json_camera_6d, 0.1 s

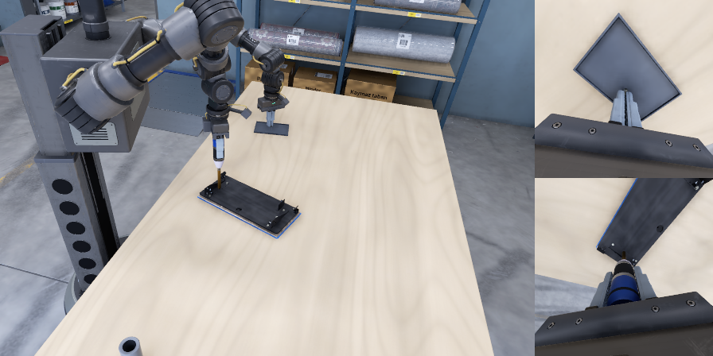R -152 -86 1199, -6 81 59, 26 58 -77, 35. L 12 -243 1694, -5 81 59, -89 23 -40, 2. Base. Camera 1575, 6 -81 -59
{"right": {"position": [-0.152, -0.086, 1.199], "rotation": [0.965, -0.106, 0.239, 0.255, 0.583, -0.772], "gripper": 0.035}, "left": {"position": [0.012, -0.243, 1.694], "rotation": [0.461, 0.540, -0.705, -0.886, 0.233, -0.401], "gripper": 0.002}, "base": [0.000, 0.000, 0.000]}

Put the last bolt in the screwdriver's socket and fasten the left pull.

{"right": {"position": [-0.152, -0.084, 1.201], "rotation": [0.965, -0.107, 0.239, 0.256, 0.582, -0.772], "gripper": 0.025}, "left": {"position": [0.011, -0.242, 1.695], "rotation": [0.460, 0.541, -0.704, -0.886, 0.232, -0.401], "gripper": 0.000}, "base": [0.000, 0.000, 0.000]}
